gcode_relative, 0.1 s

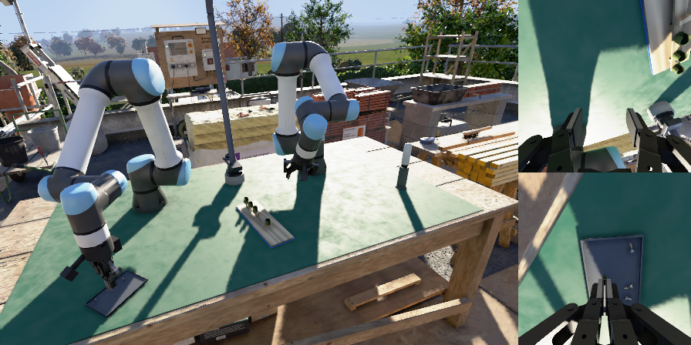R 584 -530 70, 0 0 -100, -79 -62 0, 2. L 371 166 158, -48 0 -87, -33 -93 18, 56. Camera 1313 -317 676, -85 29 -43, 35 94 -5

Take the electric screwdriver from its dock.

T1 G91 G1 X0.0 Y0.0 Z0.0 A0.0 B0.0 C0.0 S0.0
T2 G91 G1 X1.2 Y21.0 Z6.2 A-0.8 B-1.8 C0.7 S55.5
